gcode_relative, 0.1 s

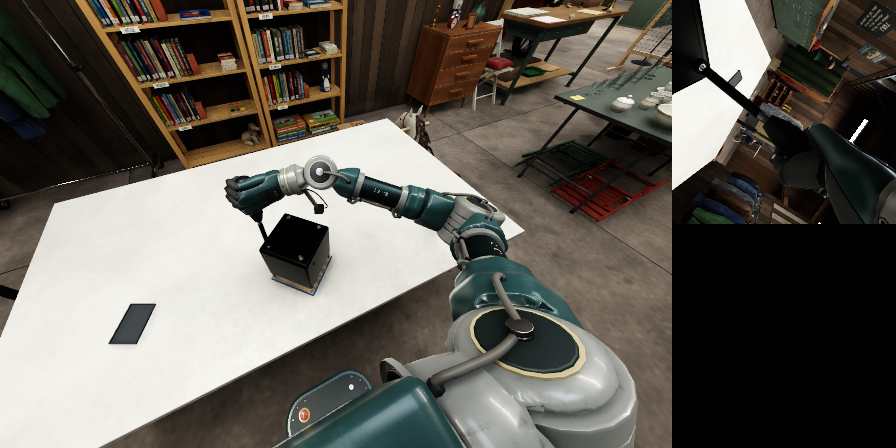R 570 22 346, 81 56 -19, -57 82 -5, 0, tips 37 65 102, 20 35 72, 6 34 72, -9 30 68, -20 28 66. Base. Head -25 52. Camera 121 -36 715, 55 -26 -79, -43 -90 0

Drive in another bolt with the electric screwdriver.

G91 G1 X0.2 Y-0.4 Z-1.2
